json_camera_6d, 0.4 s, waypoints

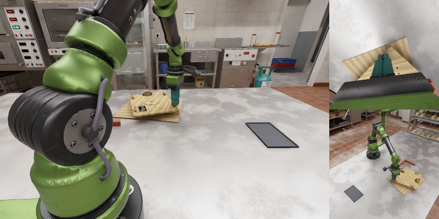R 47 -33 670, 2 90 43, -37 40 -84, 5. Camera 314, -1 -90 -43
{"arm": {"position": [0.047, -0.033, 0.670], "rotation": [0.931, 0.138, -0.338, -0.365, 0.405, -0.839], "gripper": 0.005}}

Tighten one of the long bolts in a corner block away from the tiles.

{"arm": {"position": [0.044, -0.031, 0.667], "rotation": [0.543, 0.348, -0.764, -0.839, 0.242, -0.487], "gripper": 0.007}}
